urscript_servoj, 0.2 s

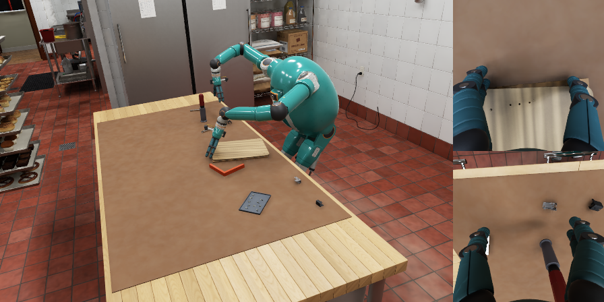R joints 88 108 -64 119 103 -80 -56, 408 -400 892, 0 0 -100, 0 100 0, 126, tips 0 -75 146, 12 74 147, -12 74 147. L joints 92 57 -69 90 -114 62 -58, 649 155 783, 40 -15 -90, -42 -91 -4, 126, tips 0 75 145, 12 -74 147, -12 -74 146. Torso joints 390. Base. Camera 1119 1900 1669, -27 -85 -45, -94 34 -7
servoj([1.5340, 1.8886, -1.1186, 2.0740, 1.7940, -1.3976, -0.9735]) # right
rq_move(0) # right
set_thumb([0.000, -0.075, 0.146]) # right
set_index([0.012, 0.074, 0.147]) # right
set_middle([-0.012, 0.074, 0.147]) # right
servoj([1.5973, 0.9934, -1.2024, 1.5625, -1.9826, 1.0815, -1.0072]) # left
rq_move(0) # left
set_thumb([0.000, 0.075, 0.145]) # left
set_index([0.012, -0.074, 0.147]) # left
set_middle([-0.012, -0.074, 0.146]) # left
set_torso([0.390])
set_base([0.000, 0.000, 0.0000])

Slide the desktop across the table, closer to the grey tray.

servoj([1.5345, 1.8884, -1.1181, 2.0749, 1.7933, -1.3989, -0.9728]) # right
servoj([1.6080, 0.9978, -1.1995, 1.5585, -1.9676, 1.0940, -1.0264]) # left
set_thumb([0.000, 0.074, 0.146]) # left
set_middle([-0.012, -0.074, 0.147]) # left
